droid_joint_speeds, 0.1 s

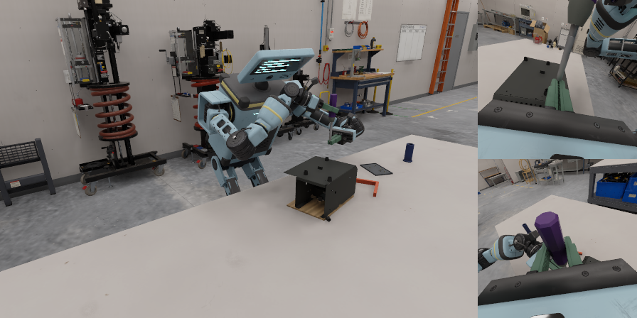R joints 104 13 -51 114 -131 70 32, 518 95 371, 54 76 -37, 82 -58 0, 28. L joints 72 49 -41 111 -60 44 -53, 511 98 224, 17 -98 -15, -99 -17 1, 2. Torso joints 364. Base. Camera 1352 -924 624, -79 50 -35, 54 84 -4

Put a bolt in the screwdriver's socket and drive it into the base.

[-0.01, 0.00, -0.01, 0.00, -0.01, -0.01, 0.00, 1.00, 0.00, 0.00, 0.00, 0.00, 0.00, 0.00, 0.00, 0.97, 0.000, 0.000, 0.000, 0.00]
